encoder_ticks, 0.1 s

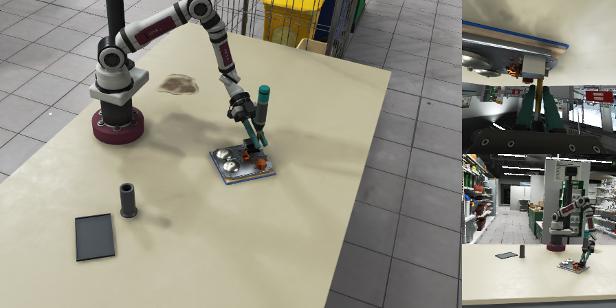R joints -32 54 109 -117 65 143, 481 69 820, 68 -53 -50, 61 79 0, 16. Camera 786 -1159 1820, -24 73 -64, 93 36 7
1681,2666,3284,712,2789,3676,16

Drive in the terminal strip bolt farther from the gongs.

1669,2691,3205,838,2828,3596,16
